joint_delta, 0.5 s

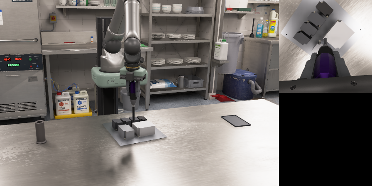R joints -11 34 -19 105 18 47 22, 532 -18 207, -6 5 -100, 64 77 0, 31. Torso joints 585. Base. Camera 1755 -408 595, -91 31 -29, 32 95 2

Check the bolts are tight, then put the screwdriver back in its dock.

R533592509317504594511469
